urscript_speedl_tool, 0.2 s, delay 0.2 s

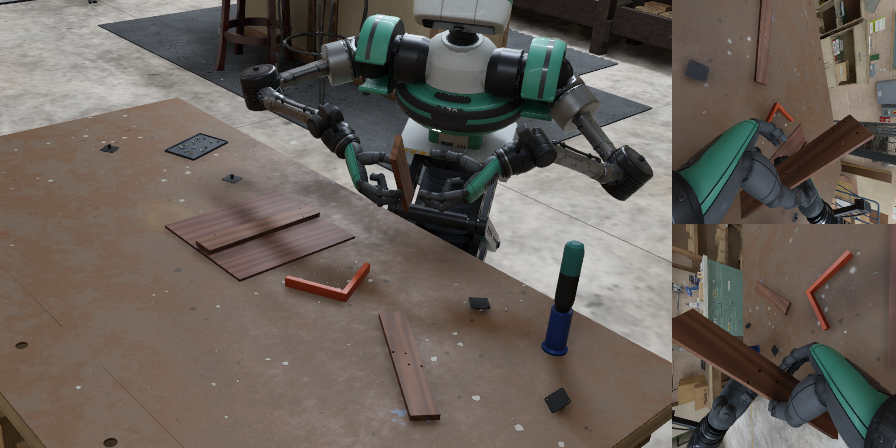R 174 775 1679, 95 -1 -31, -22 70 -68, 43, tips 16 19 124, 23 77 125, 6 77 124, -10 43 56, -22 41 51. L 228 740 1631, -95 0 31, 23 -70 68, 76, tips 15 -1 124, 23 -92 126, 6 -92 125, -10 -40 66, -21 -39 60. Base. Camera 1714, 2 47 88, 100 -5 0

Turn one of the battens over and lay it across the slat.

speedl(in_tool([0.000, 0.000, 0.000, 0.00, 0.00, 0.00]), a=5) # right
rq_move(180) # right
set_thumb([0.000, 0.000, 0.000]) # right
set_index([0.000, 0.000, 0.000]) # right
set_middle([0.000, 0.000, 0.000]) # right
set_ring([0.000, 0.000, 0.000]) # right
set_little([0.000, 0.000, 0.000]) # right
speedl(in_tool([-0.019, -0.014, 0.097, -0.09, 0.10, 0.01]), a=5) # left
rq_move(54) # left
set_thumb([0.000, 0.000, 0.000]) # left
set_index([0.000, 0.000, 0.000]) # left
set_middle([0.000, 0.000, 0.000]) # left
set_ring([0.000, 0.000, 0.000]) # left
set_little([0.000, 0.000, 0.000]) # left
set_base([0.000, 0.000, 0.00])
